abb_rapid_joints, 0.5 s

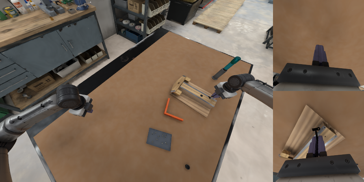R joints 89 69 -108 79 93 -71 -88, 515 -550 94, 0 0 -100, -99 -15 0, 4. L joints 53 59 -55 130 77 -102 -37, 389 269 160, 0 -1 -100, 98 -20 0, 0. Torso joints 287. Base. Head 0 60. Camera 227 0 659, 50 0 -87, 0 -100 0
T_ROB_R: MoveAbsJ [88.6,68.6,-107.9,78.9,93.3,-71.1,-88.3], vmax, fine, tool0;
T_ROB_R: g_MoveTo 4.4;
T_ROB_L: MoveAbsJ [52.7,59.0,-55.4,129.9,77.1,-102.5,-37.4], vmax, fine, tool0;
T_ROB_L: g_MoveTo 0.0;
Set_torso [287.0];
Set_base [0.0,0.0,0.0];
Set_head [0.0,60.0];

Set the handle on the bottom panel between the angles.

T_ROB_R: MoveAbsJ [89.6,58.8,-104.7,77.7,93.5,-75.6,-52.7], vmax, fine, tool0;
T_ROB_L: MoveAbsJ [53.1,59.0,-55.2,130.0,77.5,-102.7,-37.3], vmax, fine, tool0;
T_ROB_L: g_MoveTo 0.3;
Set_torso [284.1];
Set_base [0.0,0.1,0.0];
Set_head [0.1,60.0];
